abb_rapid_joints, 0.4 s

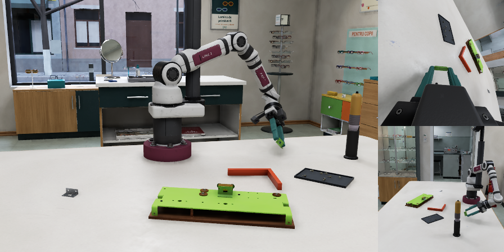R joints -106 63 83 -76 93 71, 72 393 53, 82 -21 -54, 25 -71 66, 35. Camera 1318 -231 385, -95 22 -20, 23 97 1
MoveAbsJ [-105.9,63.1,82.9,-75.7,93.2,70.7], vmax, fine, tool0;
g_MoveTo 34.7;

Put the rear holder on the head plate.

MoveAbsJ [-104.2,61.2,82.4,-72.1,91.9,98.4], vmax, fine, tool0;
g_MoveTo 0.0;
